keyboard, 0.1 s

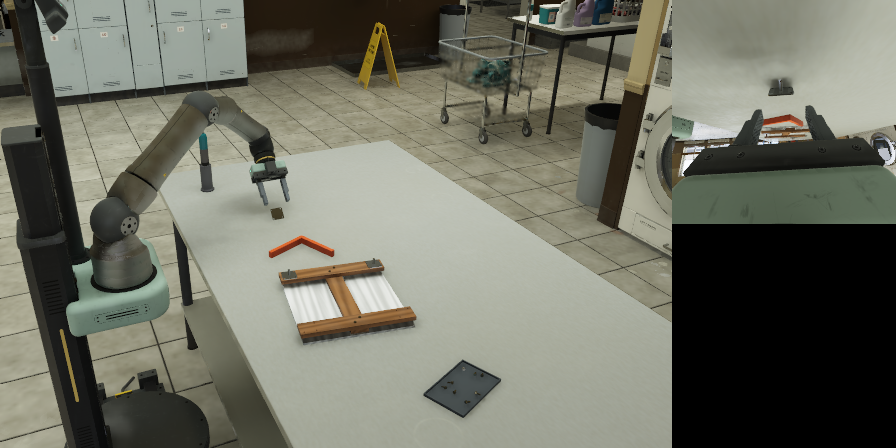R -184 859 1861, 29 71 -64, 91 0 41, 61. Base. Camera 919, 0 45 89, 100 0 0

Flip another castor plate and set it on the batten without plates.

> a1 f4 k3 l1 z2
